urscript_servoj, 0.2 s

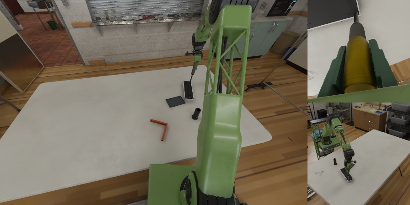R joints 7 44 85 -11 52 -85, 950 -140 187, 0 -15 -99, 100 -8 1, 34. Torso joints 587. Base. Head 2 48. Camera 19 197 747, 67 2 -74, 3 -100 0
servoj([0.1155, 0.7593, 1.4846, -0.1972, 0.8998, -1.4909])
rq_move(171)
set_torso([0.587])
set_base([0.000, 0.000, 0.0000])
set_head([0.0336, 0.8360])

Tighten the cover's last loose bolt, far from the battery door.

servoj([0.1160, 0.7621, 1.4871, -0.1950, 0.8947, -1.4917])
rq_move(194)
set_base([0.000, 0.000, 0.0001])
